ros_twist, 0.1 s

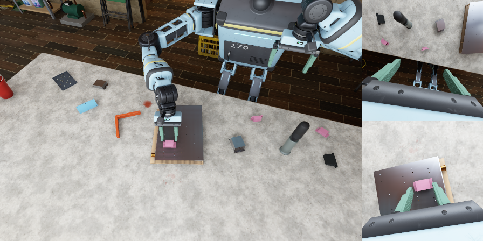R 676 -228 77, 40 13 -91, 32 -95 0, 49. L 405 149 359, 0 0 -100, 0 -100 0, 110. Base. Camera 1098 9 857, -55 -23 -81, -34 94 -3

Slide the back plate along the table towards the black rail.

right_twist: {linear: {x: 0.017, y: 0.002, z: -0.051}, angular: {x: 0.00, y: 0.00, z: 0.00}}
right_gripper: {position: 0.049}
left_twist: {linear: {x: 0.000, y: 0.000, z: 0.000}, angular: {x: 0.00, y: 0.00, z: 0.00}}
left_gripper: {position: 0.110}
cmd_vel: {linear: {x: 0.000, y: 0.000}, angular: {z: 0.00}}
